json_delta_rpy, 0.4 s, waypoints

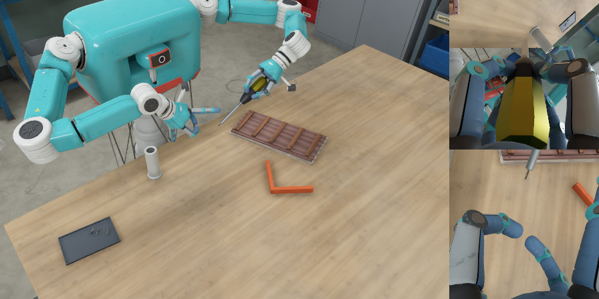R 401 -43 147, 12 67 -73, 86 -44 -26, 9, tips 0 -11 111, 91 0 113, 0 11 111, -94 0 110. L 425 162 192, -14 -79 -59, 98 -18 0, 26, tips 0 21 120, 21 0 121, 0 -19 120, -19 0 120. Base. Camera 1157 -585 903, -55 48 -68, 66 75 0

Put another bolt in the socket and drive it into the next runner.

{"right": {"position": {"x": 12.2, "y": -55.9, "z": 13.7}, "rotation": {"roll": -8.5, "pitch": 23.5, "yaw": -31.5}, "grip": 0.10, "thumb": {"thumb_x": 0.0, "thumb_y": -0.9, "thumb_z": 0.0}, "index": {"index_x": 5.7, "index_y": 0.0, "index_z": -5.0}, "middle": {"middle_x": 0.0, "middle_y": 1.6, "middle_z": 0.4}, "ring": {"ring_x": -2.0, "ring_y": 0.0, "ring_z": -1.7}}, "left": {"position": {"x": -1.6, "y": 23.2, "z": 5.9}, "rotation": {"roll": 7.9, "pitch": 0.4, "yaw": 1.6}, "grip": 0.09, "thumb": {"thumb_x": 0.0, "thumb_y": -24.5, "thumb_z": -15.5}, "index": {"index_x": -38.2, "index_y": 5.0, "index_z": -29.3}, "middle": {"middle_x": 0.0, "middle_y": 33.0, "middle_z": -25.0}, "ring": {"ring_x": 35.8, "ring_y": 5.0, "ring_z": -29.0}}}
